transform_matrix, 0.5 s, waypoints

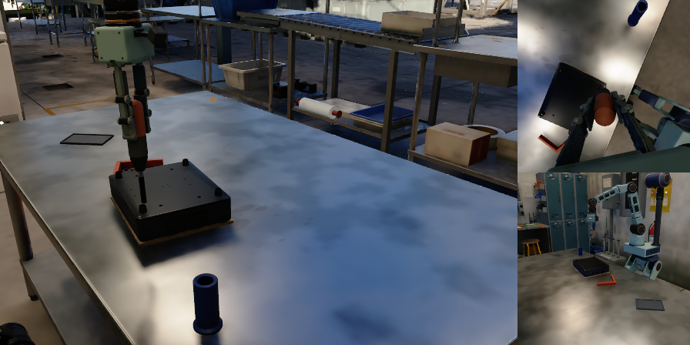R 426 -156 260, 0 -4 -100, -82 -57 3, 36. Base. Camera 85 -1018 532, 54 75 -38, 81 -59 -1
matrix: 0.572 -0.820 -0.001 0.426 -0.819 -0.572 -0.045 -0.156 0.036 0.026 -0.999 0.260; gripper: 0.036
base: 0.000 0.000 0.000

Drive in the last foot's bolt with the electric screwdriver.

matrix: 0.508 -0.861 -0.007 0.418 -0.861 -0.507 -0.043 -0.156 0.034 0.028 -0.999 0.260; gripper: 0.027
